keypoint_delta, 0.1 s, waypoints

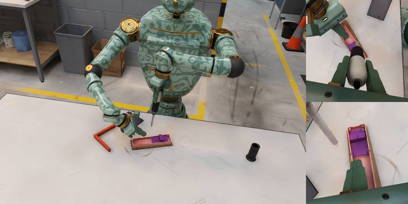R -5 913 932, 69 70 16, 22 1 -98, 0. L 54 730 979, -12 99 -6, 54 11 83, 30. Base. Camera 1739, 3 61 79, 100 -5 0

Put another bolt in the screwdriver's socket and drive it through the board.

R504527496493510492491510492 L475529471502497484538507532 B500501500
